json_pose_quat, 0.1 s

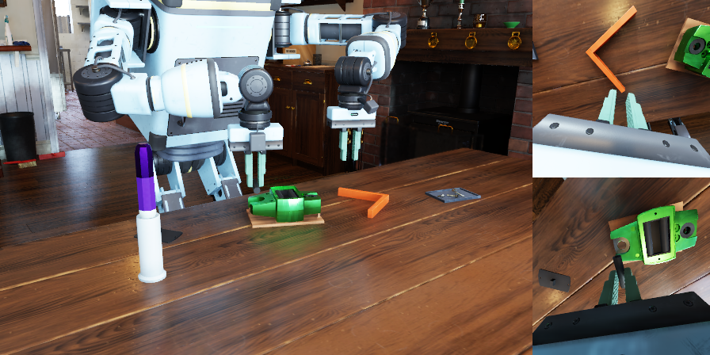R 485 -128 104, -4 2 -100, 43 90 0, 13. L 462 171 115, 0 -1 -100, -43 -90 1, 19. Base. Camera 1345 -691 405, -79 55 -28, 57 82 0
{"right": {"position": [0.485, -0.128, 0.104], "rotation": [0.023, -0.220, -0.975, -0.006], "gripper": 0.013}, "left": {"position": [0.462, 0.171, 0.115], "rotation": [0.003, 0.975, -0.221, 0.000], "gripper": 0.019}, "base": [0.000, 0.000, 0.000]}

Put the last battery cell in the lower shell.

{"right": {"position": [0.485, -0.127, 0.104], "gripper": 0.009}, "left": {"position": [0.462, 0.172, 0.115]}, "base": [0.000, 0.030, 0.000]}
